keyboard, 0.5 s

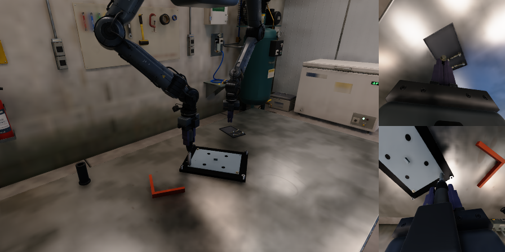R -6 459 878, 0 100 -1, -61 0 -80, 32. L 247 523 1277, -1 100 0, 99 0 -16, 5. Base. Camera 608, 0 40 92, 100 1 0

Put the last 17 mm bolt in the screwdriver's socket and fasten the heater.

R> a1 f2 x10 L> a10 r6 s14 i4 q35 x5
